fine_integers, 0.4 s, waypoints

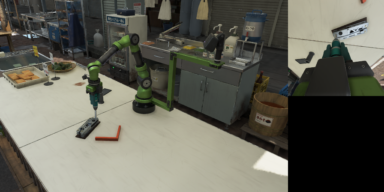R 370 -48 172, -1 -12 -99, 95 31 -5, 31. Camera 954 982 785, -62 -64 -45, -72 69 1
37003,-4773,17243,18087,24895,-1662,3078

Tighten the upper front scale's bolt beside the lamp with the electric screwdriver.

36942,-5182,17139,18175,25016,-1180,0
